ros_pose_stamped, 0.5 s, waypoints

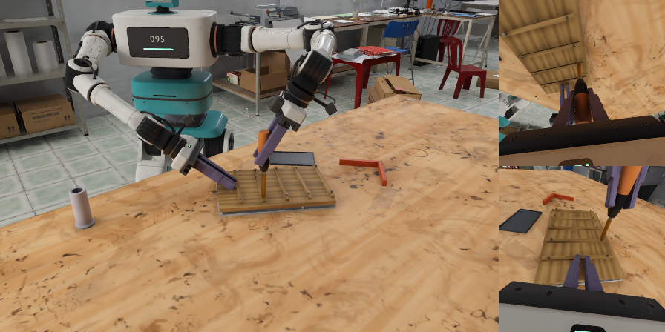R 465 289 40, -4 81 -58, 100 5 0, 12. L 518 376 150, 10 -48 -87, 98 19 0, 30. Base. Camera 1405 475 580, -88 -13 -45, -14 99 0
right_pose: {position: {x: 0.4650, y: 0.2895, z: 0.0398}, orientation: {x: -0.611, y: -0.645, z: -0.317, w: 0.332}}
right_gripper: {position: 0.0120}
left_pose: {position: {x: 0.5175, y: 0.3760, z: 0.1496}, orientation: {x: 0.614, y: 0.747, z: -0.161, w: 0.198}}
left_gripper: {position: 0.0302}
base: {forward: 0.0000, left: 0.0000, turn_left: 0.000}

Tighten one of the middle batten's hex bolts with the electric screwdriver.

right_pose: {position: {x: 0.4638, y: 0.2877, z: 0.0251}, orientation: {x: -0.614, y: -0.651, z: -0.308, w: 0.322}}
right_gripper: {position: 0.0113}
left_pose: {position: {x: 0.5176, y: 0.3804, z: 0.1615}, orientation: {x: 0.614, y: 0.747, z: -0.163, w: 0.196}}
left_gripper: {position: 0.0000}
